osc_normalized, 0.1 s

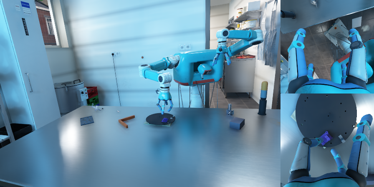R 459 -508 92, -3 -5 -100, 47 88 -6, 34, tips 0 -23 123, 93 0 111, 0 24 123, -96 0 109. L 333 14 341, 0 0 -100, 0 -100 0, 126, tips 0 73 123, 73 0 123, 0 -73 123, -73 0 123. Base. Camera 1454 -850 483, -95 18 -24, 20 97 -9

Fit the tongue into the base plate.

[-0.003, 0.002, 0.033, 0.000, 0.000, 0.000, 0.46, 0.000, 0.000, 0.000, 0.000, 0.000, 0.000, 0.000, 0.000, 0.000, 0.000, 0.000, 0.000, 0.000, 0.000, 0.000, 0.000, 0.000, 0.000, -1.00, 0.000, 0.000, 0.000, 0.000, 0.000, 0.000, 0.000, 0.000, 0.000, 0.000, 0.000, 0.000, 0.000, 0.000, 0.000]
